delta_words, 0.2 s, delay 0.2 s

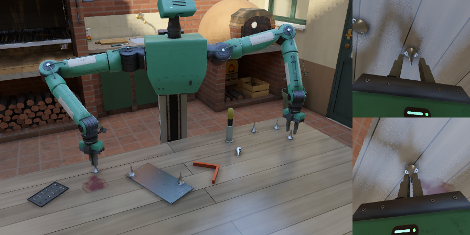R -418 826 1280, 0 100 0, 94 0 -34, 7. L 648 824 1585, 0 100 0, 59 0 -80, 36. Base. Camera 1637, -1 42 91, 100 2 0

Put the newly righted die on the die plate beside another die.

R right 6 up 28 ccw 1 close 7 L left 1 down 2 close 36
